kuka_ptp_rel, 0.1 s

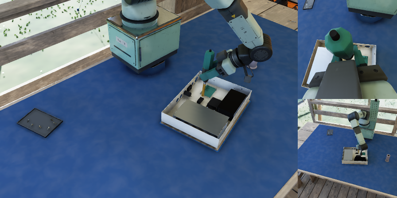R joints 13 62 36 96 -37 87 -167, 355 -7 146, -65 -37 -66, -50 87 0, 38. Camera 876 -760 830, -55 49 -68, 67 74 0

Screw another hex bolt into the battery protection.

PTP_REL {A1 0.02, A2 -0.21, A3 0.10, A4 0.01, A5 0.12, A6 0.19, A7 -0.04}
GRIP(28.4)
